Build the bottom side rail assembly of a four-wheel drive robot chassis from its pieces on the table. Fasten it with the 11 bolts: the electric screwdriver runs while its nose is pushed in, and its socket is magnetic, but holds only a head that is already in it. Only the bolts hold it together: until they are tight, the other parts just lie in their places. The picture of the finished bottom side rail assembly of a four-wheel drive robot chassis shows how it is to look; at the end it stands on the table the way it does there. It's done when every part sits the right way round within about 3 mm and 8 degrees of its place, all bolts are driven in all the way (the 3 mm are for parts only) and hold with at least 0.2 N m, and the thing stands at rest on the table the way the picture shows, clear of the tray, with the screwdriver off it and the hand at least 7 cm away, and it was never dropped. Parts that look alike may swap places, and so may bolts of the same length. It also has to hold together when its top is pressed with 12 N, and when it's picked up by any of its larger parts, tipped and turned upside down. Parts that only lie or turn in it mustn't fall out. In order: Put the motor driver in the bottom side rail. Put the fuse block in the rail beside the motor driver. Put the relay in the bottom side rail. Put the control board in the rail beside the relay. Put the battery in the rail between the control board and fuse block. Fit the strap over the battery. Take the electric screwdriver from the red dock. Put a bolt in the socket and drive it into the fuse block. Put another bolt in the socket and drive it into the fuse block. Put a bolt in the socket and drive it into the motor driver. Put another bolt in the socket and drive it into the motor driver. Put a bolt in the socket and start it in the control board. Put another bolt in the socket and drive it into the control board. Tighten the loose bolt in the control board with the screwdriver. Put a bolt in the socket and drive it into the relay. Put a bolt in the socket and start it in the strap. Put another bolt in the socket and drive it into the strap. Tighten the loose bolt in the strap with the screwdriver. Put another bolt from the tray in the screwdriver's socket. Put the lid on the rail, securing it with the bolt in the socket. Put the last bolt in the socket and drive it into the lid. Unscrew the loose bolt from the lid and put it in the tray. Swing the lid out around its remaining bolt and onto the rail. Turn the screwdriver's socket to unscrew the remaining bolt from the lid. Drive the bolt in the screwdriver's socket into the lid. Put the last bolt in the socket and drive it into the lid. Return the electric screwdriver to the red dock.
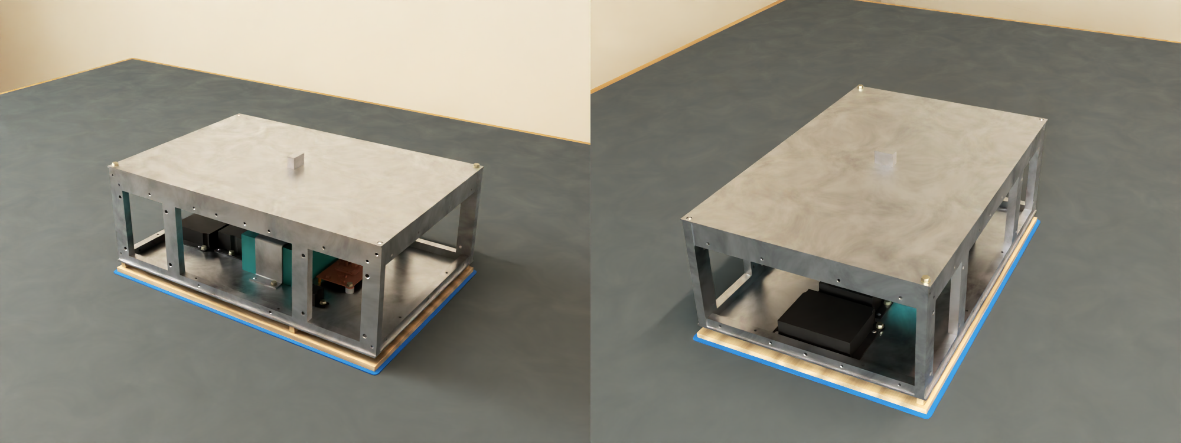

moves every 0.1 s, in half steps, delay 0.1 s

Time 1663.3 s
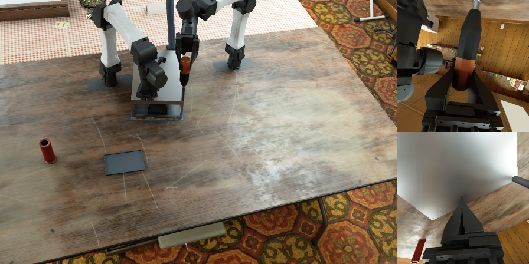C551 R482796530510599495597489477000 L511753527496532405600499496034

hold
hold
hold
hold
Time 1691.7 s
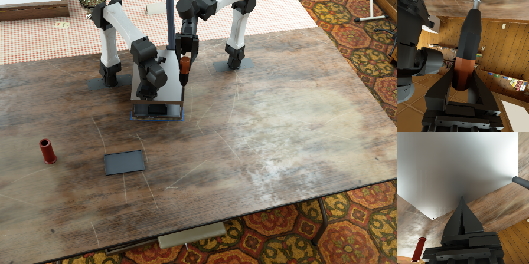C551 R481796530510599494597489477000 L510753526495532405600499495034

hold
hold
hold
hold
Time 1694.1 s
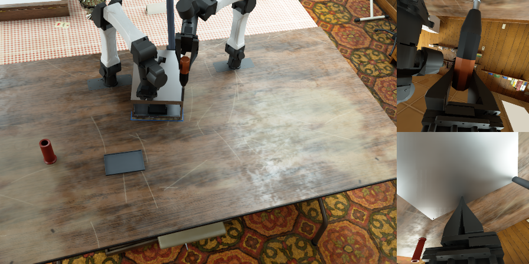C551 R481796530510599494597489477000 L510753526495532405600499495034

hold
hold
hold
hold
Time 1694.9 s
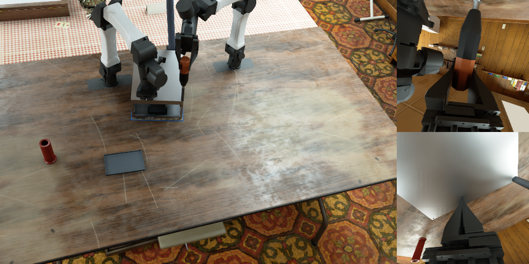C551 R481796530510599494597489477000 L510753526495532405600499494034

hold
hold
hold
hold
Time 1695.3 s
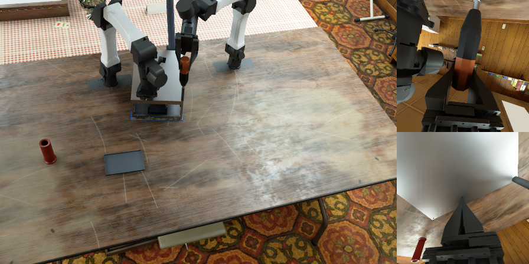C551 R481796530510599494597489477000 L510753526495532405600499494034

hold
hold
hold
hold
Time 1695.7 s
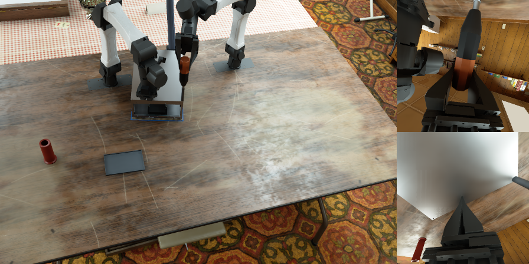C551 R481796530510599494597489477000 L510753526495532405600499494034

hold
hold
hold
hold
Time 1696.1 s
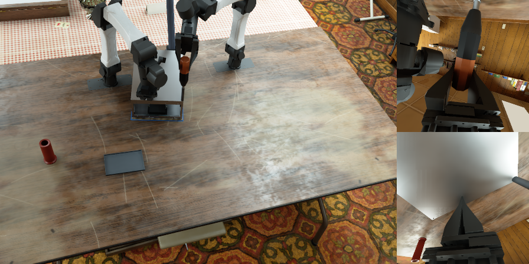C551 R481796530510599494597489477000 L510753526495532405600499494034

hold
hold
hold
hold
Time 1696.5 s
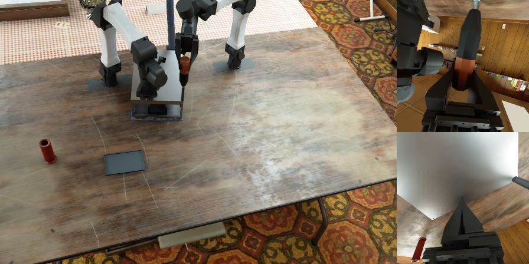C551 R481796530510599494597489477000 L510753526495532405600499494034

hold
hold
hold
hold
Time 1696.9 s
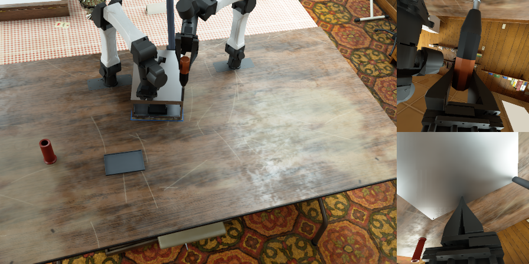C551 R481796530510599494597489477000 L510753526495532405600499494034

hold
hold
hold
hold
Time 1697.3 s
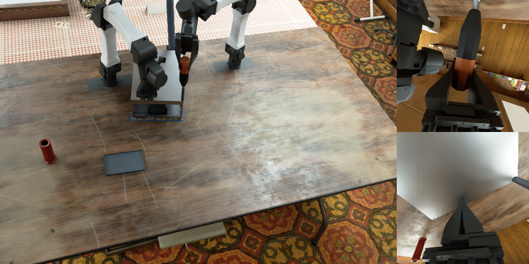C551 R481796530510599494597489477000 L510753526495532405600499494034

hold
hold
hold
hold
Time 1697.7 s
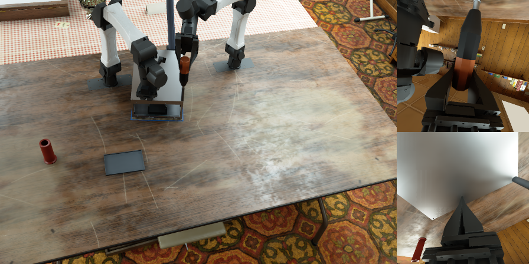C551 R481796530510599494597489477000 L510753526495532405600499494034

hold
hold
hold
hold
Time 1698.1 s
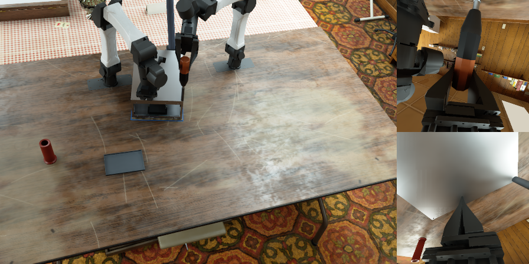C551 R481796530510599494597489478000 L510753526495532405600499494034

hold
hold
hold
hold
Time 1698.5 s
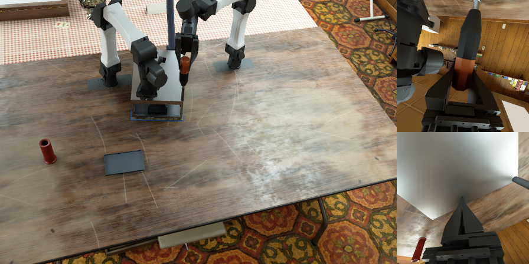C551 R481796530510599494597489478000 L510753526495532405600499494034

hold
hold
hold
hold
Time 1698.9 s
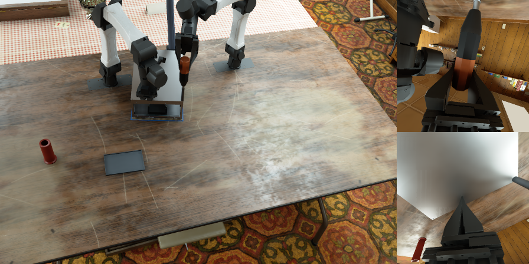C551 R481796530510599494597489478000 L510753526495532405600499494034

hold
hold
hold
hold
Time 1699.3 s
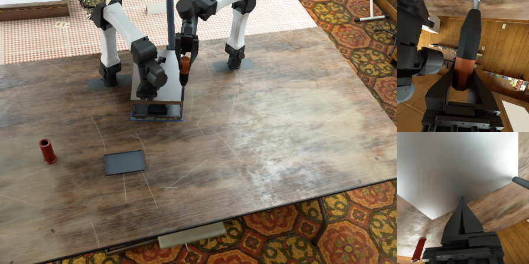C551 R481796530510599494597489478000 L510753526495532405600499494034

hold
hold
hold
hold
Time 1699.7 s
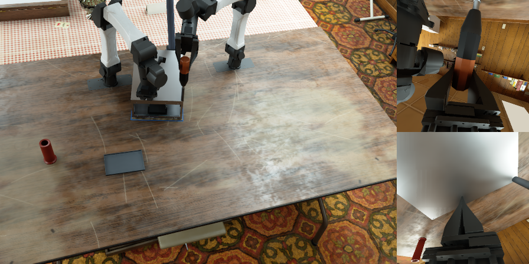C551 R481796530510599494597489478000 L510753526495532405600499494034

hold
hold
hold
hold
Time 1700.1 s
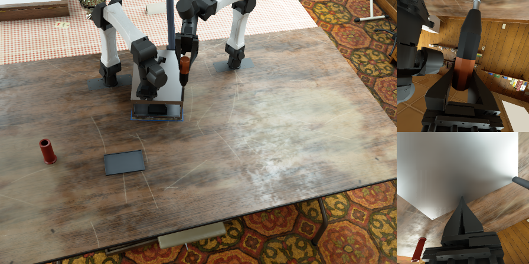C551 R481796530510599494597489478000 L510753526495532405600499494034

hold
hold
hold
hold
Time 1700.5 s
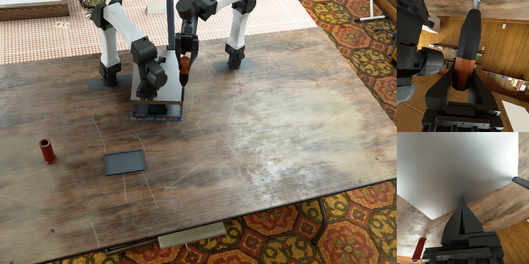C551 R481796530510599494597489478000 L510753526495532405600499494034

hold
hold
hold
hold
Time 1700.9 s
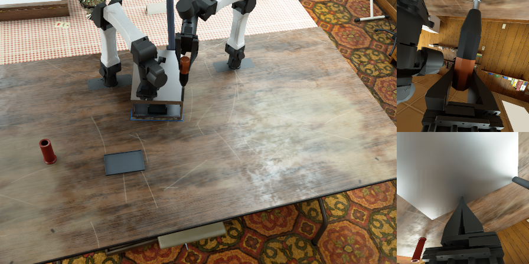C551 R481796530510599494597489478000 L510753526495532405600499494034

hold
hold
hold
hold
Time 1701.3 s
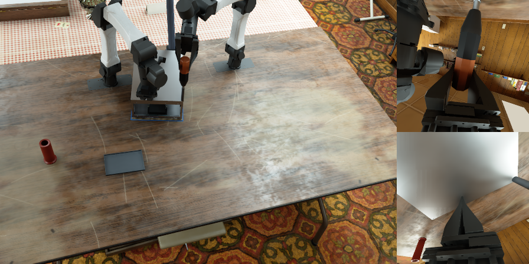C551 R481796530510599494597489478000 L510753526495532405600499494034

hold
hold
hold
hold
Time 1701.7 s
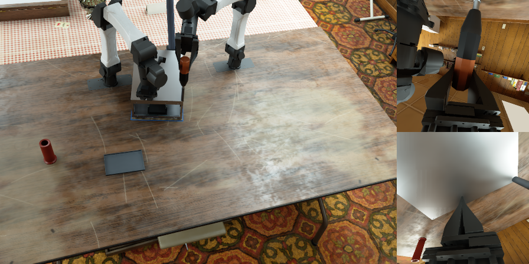C551 R481796530510599494597489478000 L510753526495532405600499494034

hold
hold
hold
hold
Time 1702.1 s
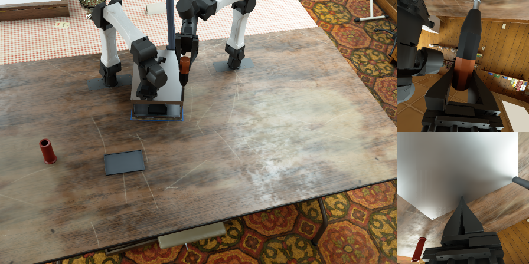C551 R481796530510599494597489478000 L510753526495532405600499494034

hold
hold
hold
hold
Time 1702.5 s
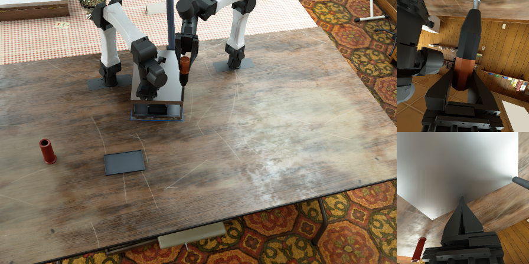C551 R481796530510599494597489478000 L510753526495532405600499494034

hold
hold
hold
hold
